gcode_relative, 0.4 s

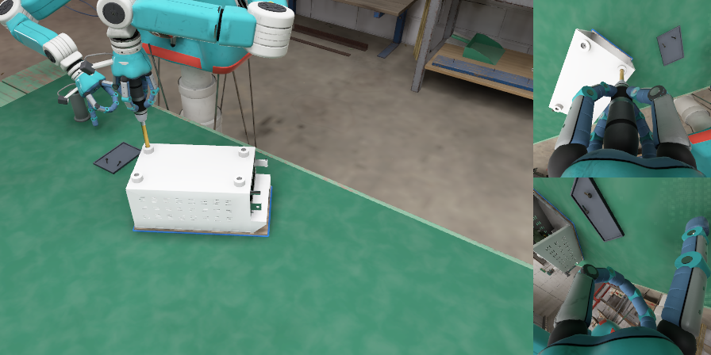R 319 -58 81, 0 71 -71, -98 -14 -14, 0, tips 0 -6 111, 93 0 111, 0 5 110, -93 0 111. L 465 197 270, 0 0 -100, 26 -97 0, 22, tips 0 17 122, 18 0 123, 0 -18 122, -17 0 122. Base. Camera 1129 886 848, -66 -36 -66, -48 87 0

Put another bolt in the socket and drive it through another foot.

T1 G91 G1 X0.0 Y0.0 Z0.0 A0.0 B0.0 C0.0 S0.4
T2 G91 G1 X0.2 Y-0.3 Z-2.9 A0.0 B0.0 C0.0 S7.5
